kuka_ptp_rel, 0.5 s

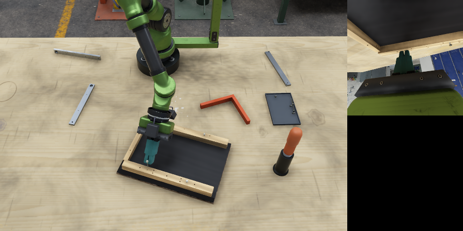R joints 28 35 40 116 -113 40 100, 505 -15 71, 61 -22 -76, 34 94 0, 2. Camera 1101 52 983, -64 1 -77, 1 100 0

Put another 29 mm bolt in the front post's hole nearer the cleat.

PTP_REL {A1 0.11, A2 2.38, A3 -0.10, A4 -0.86, A5 -2.84, A6 0.86, A7 1.09}
GRIP(0.0)
